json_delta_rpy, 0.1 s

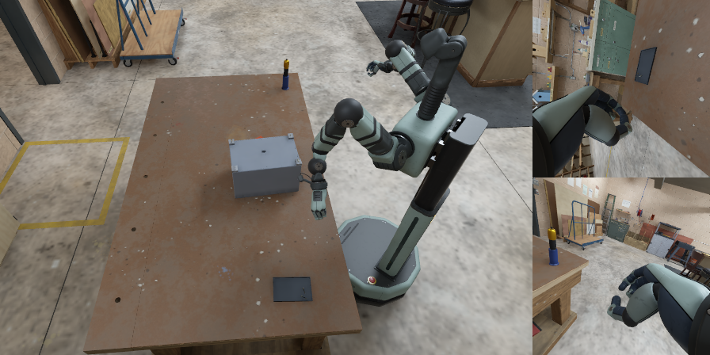R 523 -479 237, 52 27 -81, 68 -71 20, 5, tips 14 26 91, 15 52 92, 5 36 62, -8 34 55. L 170 475 181, -37 -11 -92, 40 -92 -5, 0, tips 15 -34 90, 16 -44 91, 6 -36 58, -9 -34 52. Base. Camera -160 1182 1251, 44 -50 -75, -75 -66 0

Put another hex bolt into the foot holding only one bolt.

{"right": {"grip": 0.06}, "base": {"forward": 5.6, "left": -28.0, "turn_left": 0.0}}
